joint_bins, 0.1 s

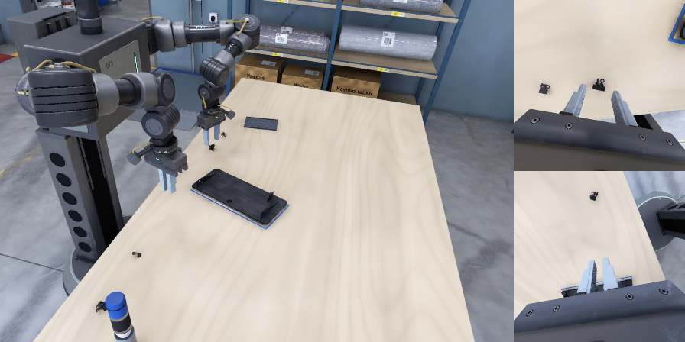R joints 119 42 -115 135 -71 11 110, 399 -270 930, 0 0 -100, -94 33 0, 12. L joints 97 26 -117 138 -69 -13 -4, 351 197 806, 0 0 -100, -38 -93 0, 46. Torso joints 662. Base. Camera 796 -983 1575, -17 79 -59, 97 25 6

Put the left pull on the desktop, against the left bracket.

128 128 128 128 128 128 128 28 125 128 127 126 128 126 126 93 128 128 128 128
